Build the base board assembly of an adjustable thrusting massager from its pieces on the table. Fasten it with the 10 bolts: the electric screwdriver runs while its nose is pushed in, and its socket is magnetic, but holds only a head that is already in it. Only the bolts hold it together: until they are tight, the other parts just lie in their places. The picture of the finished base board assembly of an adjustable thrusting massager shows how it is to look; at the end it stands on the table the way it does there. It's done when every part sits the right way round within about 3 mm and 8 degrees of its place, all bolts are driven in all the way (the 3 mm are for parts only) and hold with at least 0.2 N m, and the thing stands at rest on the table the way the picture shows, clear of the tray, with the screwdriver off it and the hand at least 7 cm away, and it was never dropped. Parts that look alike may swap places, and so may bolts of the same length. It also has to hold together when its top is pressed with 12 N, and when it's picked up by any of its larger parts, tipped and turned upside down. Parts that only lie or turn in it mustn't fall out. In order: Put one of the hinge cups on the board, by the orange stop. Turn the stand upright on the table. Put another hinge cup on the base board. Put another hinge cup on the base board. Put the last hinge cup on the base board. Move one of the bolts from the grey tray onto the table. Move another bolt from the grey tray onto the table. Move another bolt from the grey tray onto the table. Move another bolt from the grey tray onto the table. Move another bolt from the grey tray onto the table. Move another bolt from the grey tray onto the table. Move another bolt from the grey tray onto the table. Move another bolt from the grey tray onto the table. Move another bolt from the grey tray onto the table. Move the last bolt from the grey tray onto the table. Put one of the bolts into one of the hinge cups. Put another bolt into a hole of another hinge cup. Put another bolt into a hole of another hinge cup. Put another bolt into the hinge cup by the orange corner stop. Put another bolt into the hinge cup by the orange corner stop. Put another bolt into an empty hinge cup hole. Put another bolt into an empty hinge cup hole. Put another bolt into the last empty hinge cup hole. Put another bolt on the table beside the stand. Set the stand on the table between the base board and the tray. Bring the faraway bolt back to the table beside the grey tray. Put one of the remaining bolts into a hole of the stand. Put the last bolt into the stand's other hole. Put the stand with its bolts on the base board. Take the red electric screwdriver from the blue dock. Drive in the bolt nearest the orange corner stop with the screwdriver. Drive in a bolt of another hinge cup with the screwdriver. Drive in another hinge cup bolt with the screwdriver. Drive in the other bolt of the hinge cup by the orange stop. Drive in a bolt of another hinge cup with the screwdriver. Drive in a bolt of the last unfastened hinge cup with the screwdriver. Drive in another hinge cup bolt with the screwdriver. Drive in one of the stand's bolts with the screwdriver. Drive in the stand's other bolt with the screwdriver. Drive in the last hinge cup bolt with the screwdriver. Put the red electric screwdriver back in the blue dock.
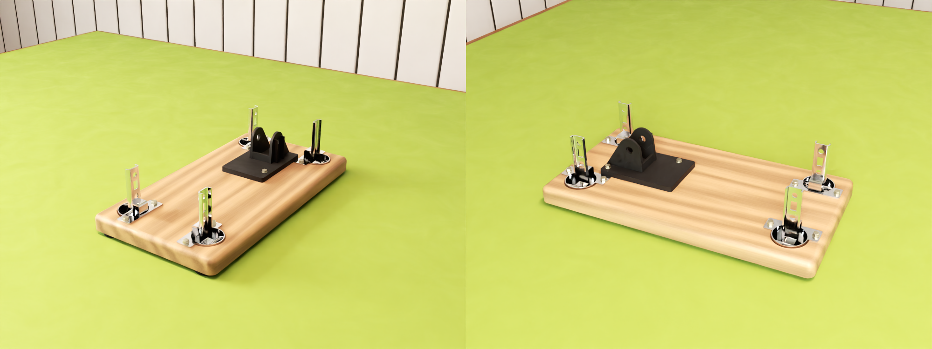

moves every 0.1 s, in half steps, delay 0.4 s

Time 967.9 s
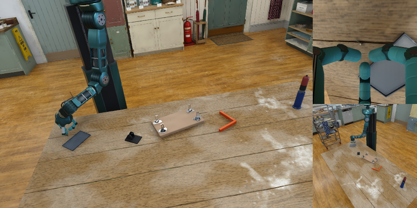C534 R342705503480597511588523458015t500484637i514508636m486508636e403640546

hold
R500500500
hold
hold
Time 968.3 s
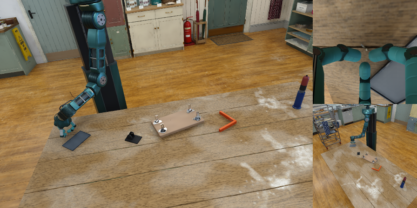C534 R340708503479597511586524455015t500484637i514508636m486508636e401639543

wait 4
R500502500
R499510502
R496518507500502500500
R496520507501504502500
R497518505
